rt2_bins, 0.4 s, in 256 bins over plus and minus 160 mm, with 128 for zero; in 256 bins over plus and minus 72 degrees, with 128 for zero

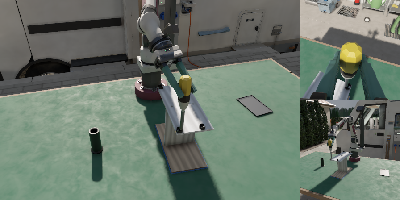R 532 -50 351, 82 23 -53, 26 -97 -2, 33. Camera 1079 -308 745, -78 22 -58, 27 96 0

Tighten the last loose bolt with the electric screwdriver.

0 128 128 127 128 128 128 255
